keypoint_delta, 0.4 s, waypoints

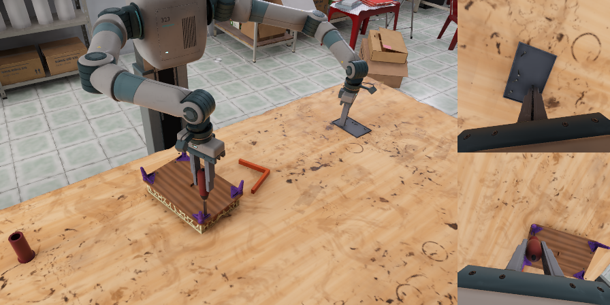R -74 726 783, 1 100 1, -81 1 59, 35. L 510 908 1379, -3 100 1, -47 0 -88, 2. Base. Camera 1684, 0 62 79, 100 0 0

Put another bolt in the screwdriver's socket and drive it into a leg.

R500505500471500523528500481 L500501500502499504498499496 B500500500
